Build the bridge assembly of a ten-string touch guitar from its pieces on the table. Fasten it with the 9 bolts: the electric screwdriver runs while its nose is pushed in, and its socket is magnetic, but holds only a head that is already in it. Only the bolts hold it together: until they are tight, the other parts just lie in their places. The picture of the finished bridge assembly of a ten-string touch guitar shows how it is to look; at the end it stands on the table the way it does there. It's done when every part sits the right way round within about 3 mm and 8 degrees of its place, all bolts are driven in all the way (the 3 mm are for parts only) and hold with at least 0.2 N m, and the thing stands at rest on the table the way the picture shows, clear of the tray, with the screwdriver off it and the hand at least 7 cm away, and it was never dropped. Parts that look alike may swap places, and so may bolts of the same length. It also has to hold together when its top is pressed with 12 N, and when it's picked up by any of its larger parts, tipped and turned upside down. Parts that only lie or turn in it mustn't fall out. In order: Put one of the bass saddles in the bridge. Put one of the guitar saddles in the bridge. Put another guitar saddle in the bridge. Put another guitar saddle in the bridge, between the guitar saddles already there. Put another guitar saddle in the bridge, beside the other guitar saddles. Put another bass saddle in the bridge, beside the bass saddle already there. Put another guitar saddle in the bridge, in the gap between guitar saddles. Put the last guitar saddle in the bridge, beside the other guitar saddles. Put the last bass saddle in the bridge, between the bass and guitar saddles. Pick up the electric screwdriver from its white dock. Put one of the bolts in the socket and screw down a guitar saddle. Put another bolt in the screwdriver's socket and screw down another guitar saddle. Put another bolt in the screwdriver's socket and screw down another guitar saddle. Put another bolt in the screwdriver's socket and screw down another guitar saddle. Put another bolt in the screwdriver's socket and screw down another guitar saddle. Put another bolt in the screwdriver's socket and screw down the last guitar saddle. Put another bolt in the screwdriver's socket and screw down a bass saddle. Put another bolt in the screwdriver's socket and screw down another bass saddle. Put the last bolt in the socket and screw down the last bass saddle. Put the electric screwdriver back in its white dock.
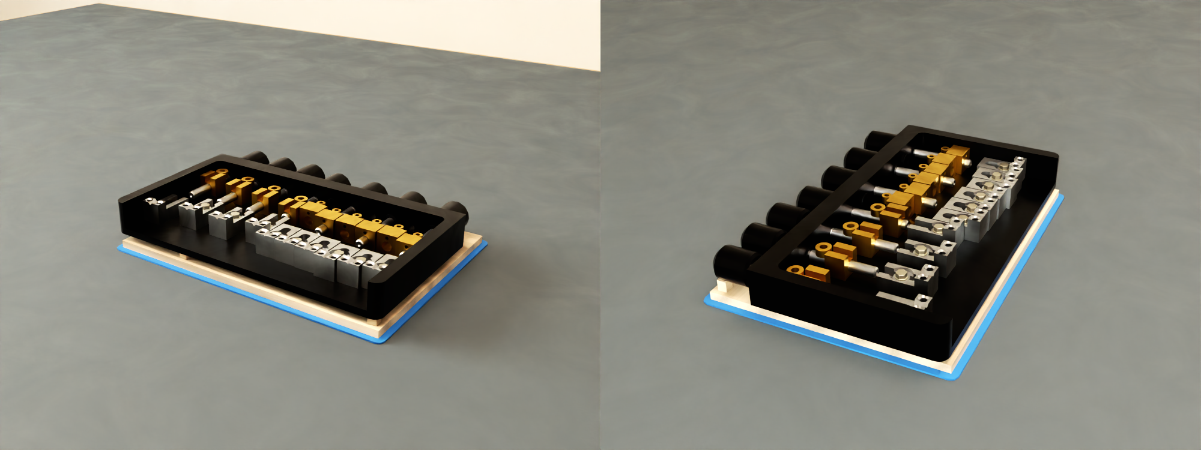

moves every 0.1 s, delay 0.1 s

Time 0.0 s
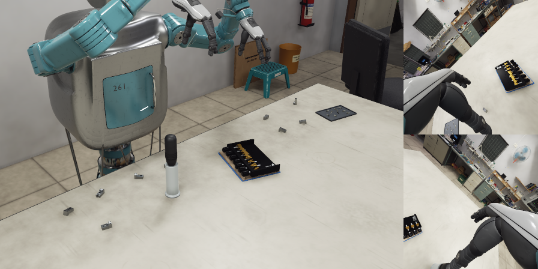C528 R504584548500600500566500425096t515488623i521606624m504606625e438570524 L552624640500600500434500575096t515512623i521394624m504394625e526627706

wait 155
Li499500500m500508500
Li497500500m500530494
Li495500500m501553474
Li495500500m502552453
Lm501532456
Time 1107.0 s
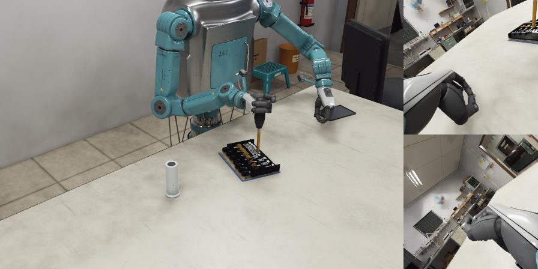C528 R568642577595492468468499405000t536563603i519534572m505533571e471675644 L623689636479597489464502593000t519459605i520447607m507455563e630646736

R514474512506496497500 L510488485495491516500t501493496
R517476514506496497500 L509489487494492516500i501505497
R520478516506496497500e521497488 L506489487493492516500
R521482516506496496500e520496485 L501489490493491516500
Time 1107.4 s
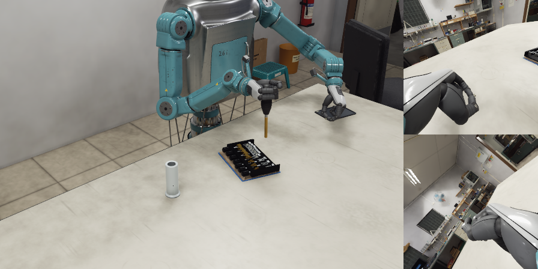C528 R574631582595489472473508404000t536563603i519534572m505533571e478674639 L626684628460589479451499587000t519459605i519447607m507455562e629646733

R522485516506496496500e522497491 L496489494493491515500e498504505
R523488518507496496500 L491491500492492515500
R525489520507496496500e528498507 L488493505492492515500
R525491521506496496500 L485496509492491515500
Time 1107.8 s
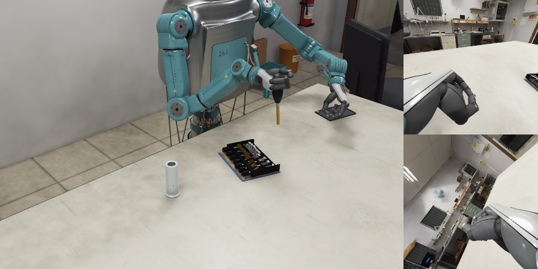C528 R583624589596485477480518404000t536563603i519534572m505533571e488673637 L624679625444575464442496581000t519459605i519447607m507455562e628648734

R525492520506496496500 L484497511491491515500
R526495521507496497500e524497511 L484498513491492515500
R527497522507496496500e521495503 L485499514490492514500
R527498521506496496500e517494494 L484500515490492514500
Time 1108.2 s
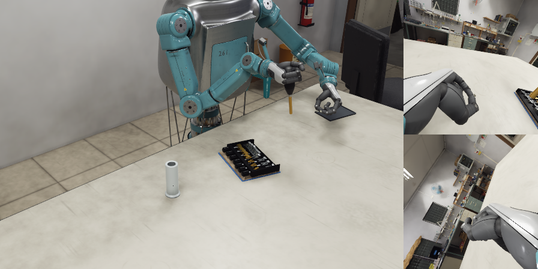C528 R594621598596481481487528405000t536563603i519534572m505533571e499672641 L617676629435556448433491574000t519459605i519447607m507455562e623653744

R526500521506496496500e516492488 L485500514490492514500
R526501521507496497500e515491486 L486497512491493512500
R525502519506496497500e515490486 L488494508493494510500
R520501515505496497500e512490487 L491492502496497506500
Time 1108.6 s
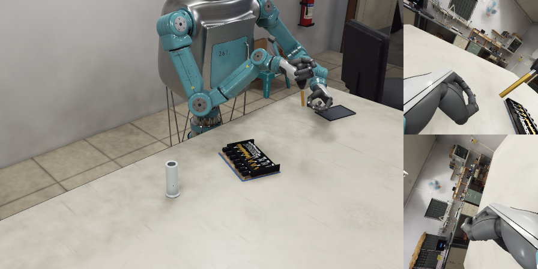C528 R606621607596476484494538408000t536563603i519534572m505533571e506669638 L611675634433534434427487567000t519459605i519447607m507455562e615658754

R514501511504497498500e509492488 L495492498498499502500
R507500506 L498495498
Rm500511487 L499498499
hold
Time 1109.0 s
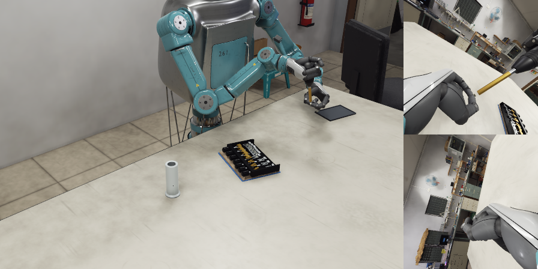C528 R612622612595473486499543410000t536563603i519534572m505533571e510666634 L608672634434528430425486565000t519459605i519447607m507455562e612661755

hold
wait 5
Rm500511486
hold
L500499501499501500500
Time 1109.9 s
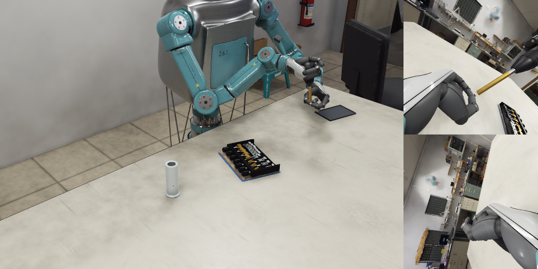C528 R612622612595473487499542409000t536563603i519534572m505534571e510666634 L608672634434528430425486565000t519459605i519447607m507455562e612661755

L501496503496502501500t500493495
L501494504492503501500
Rm500510486 L500495502490503501500
L500498500491502502500
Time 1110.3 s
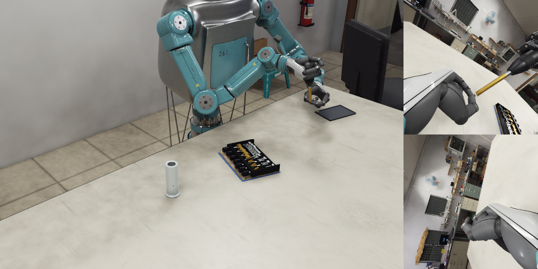C528 R612622612595473487499542409000t536563603i519534572m505534571e510666634 L608670635431522431428491569000t519459605i519447607m507455562e615658757

L501499499493501502500e507494498
L501499499496500501500
hold
L499499499
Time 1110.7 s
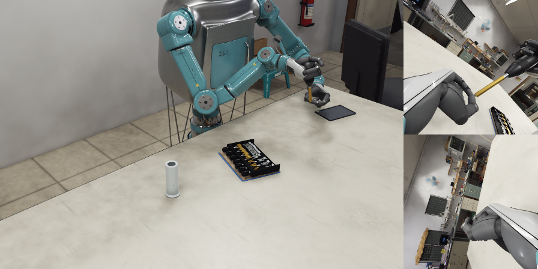C528 R612621612595473487499542409000t536563603i519534572m505534571e510665634 L608669634430515430429496570000t519459605i519447607m507455562e619655757

hold
L500500498
hold
Rm501510485 L500500498
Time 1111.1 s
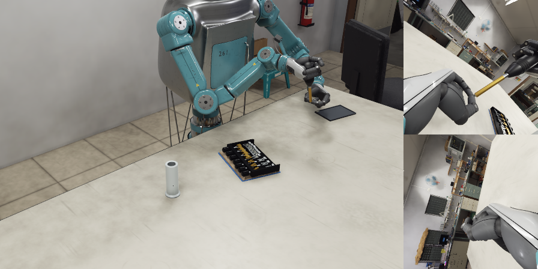C528 R612621612595473487499542409000t536563603i519534572m505534571e510665634 L608669634430515430429495570000t518459605i519447607m507455562e618655756

hold
L499500499
hold
L498499500501500500500e497503500
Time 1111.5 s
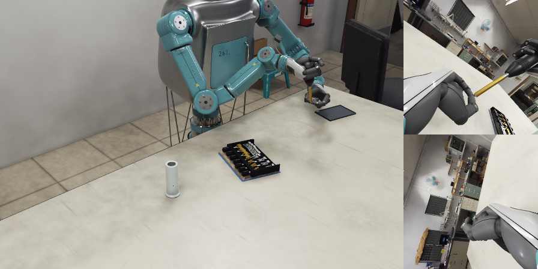C528 R612621612595473487499542409000t536563603i519534572m506533571e510665634 L608669633430515430429495570000t518459605i519447607m507455562e618655756

L499499501504500499500e490508501
L500499501508499498500
L501499501510498498500
L501499502510497498500
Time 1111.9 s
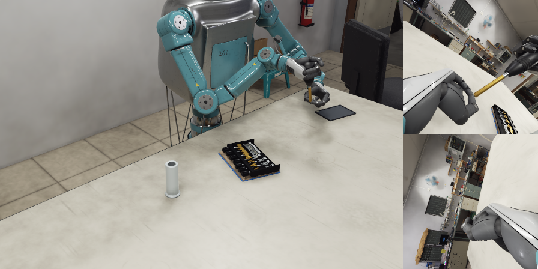C528 R612622612595473487499542409000t536563603i519534572m506533571e510665634 L608669634431522431428491569000t518459605i519447607m507455562e616657756

L500499502507495497500
R500499500m500511486 L500500501502492496500
L500500500498490495500
L499500501497490495500
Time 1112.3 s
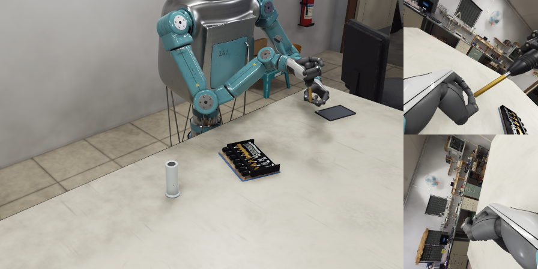C528 R612622612595473487499543410000t536563603i519534572m506533571e510665634 L609669634439530427422490561000t518459605i519447607m507455562e609662755

L499500501497491495500
Ri502510485 L499500501497491495500
L500501500498493497500
hold
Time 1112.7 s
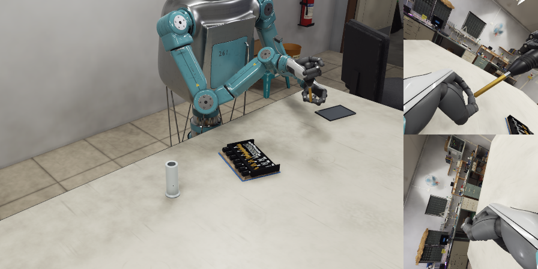C528 R612622612595473486499543410000t536563603i519534572m506533571e510665634 L609669634451530418414498551000t519459605i519447607m507455562e596669755

hold
hold
hold
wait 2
L500499500
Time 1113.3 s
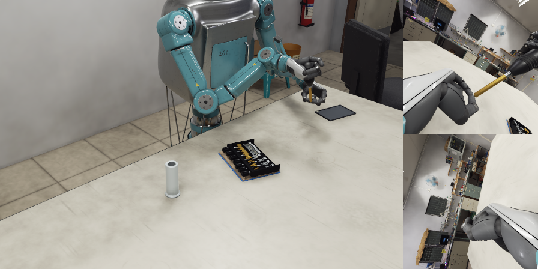C528 R612622612595473486499543409000t536563603i519534572m506534571e510665634 L609669634453530417413498549000t519459605i519447607m507455562e593670755

L499499500t500496498i500503499
Lt500499500i500501500
Lt500501500i500499500
Lt500502500i500498500
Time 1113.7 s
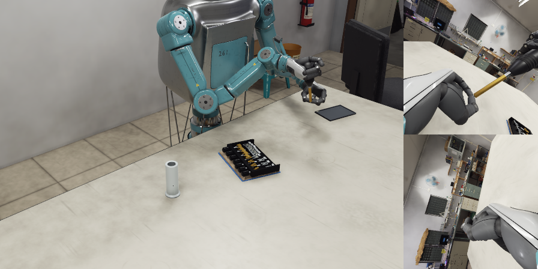C528 R612622612595473487499542409000t536563603i519534572m506533571e510665634 L609669634453530417413498549000t518459605i519447607m507455562e593671754

Lt500503500i500497500
Lt500505500i499495500m500501502
Lm500501506
Lt499503501m500502507
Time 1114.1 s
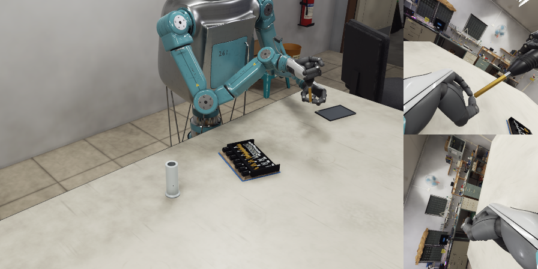C528 R612622612595473487499542409000t536563603i519534572m506534571e510665634 L609669634453530417413498549000t518463605i519443607m507455563e593671754

Li500498501m500501507
Rm500511486 Lt500501501m500500502
Lt500501500m500500502
L500501500t500501500m500500504
L501503501
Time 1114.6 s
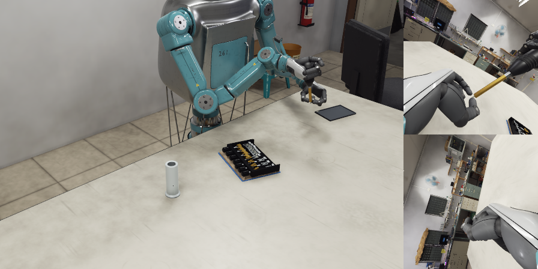C528 R612622612595473487499542409000t536563603i519534572m505534571e510665634 L609669634452530417413498549002t518465606i518440608m507457570e593671754

L501505502
L501506503
L501506503
L502505503
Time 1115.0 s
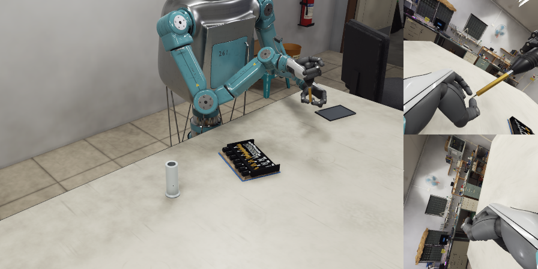C528 R612622612595473487499542409000t536563603i519534572m505534571e510665634 L609671635453530417413498549002t518466606i518440608m507457574e593670755

L501503502
hold
hold
L500500500
hold
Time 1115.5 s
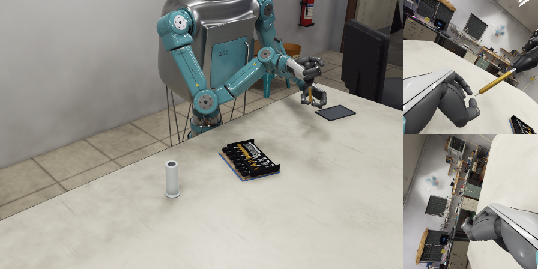C528 R612622612595473487499542409000t536563603i519534572m505534571e510665634 L610672635453530417413498549002t518466606i518440608m507457574e594670757

Ri502510484
hold
hold
hold
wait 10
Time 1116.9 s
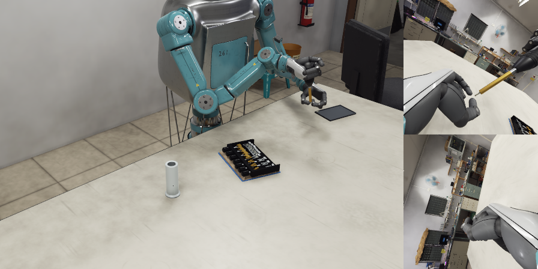C528 R612622612595473487499542409000t536563603i519534572m505534571e510665634 L610672635452530417413498549002t518466606i518440608m507457574e594670757

hold
hold
hold
hold
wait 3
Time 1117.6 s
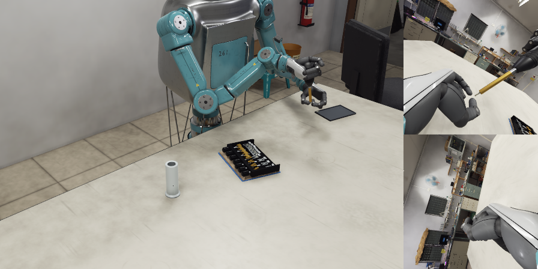C528 R612622612595473487499542409000t536563603i519534572m505534571e510665634 L610672635453530417413498549002t518466606i518440608m507457574e594670757

hold
hold
hold
hold
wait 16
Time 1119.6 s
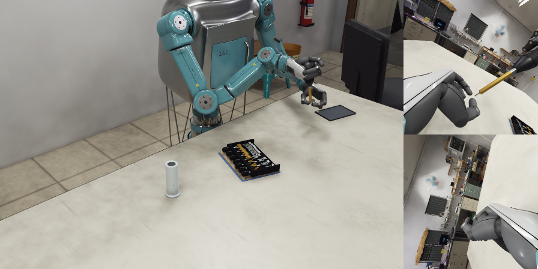C528 R612622612595473487499542409000t536563603i519534572m505534571e510665634 L610672635453530417413498549002t518466606i518440608m507457574e594670757

hold
hold
hold
hold
hold
hold
hold
Ri503510485
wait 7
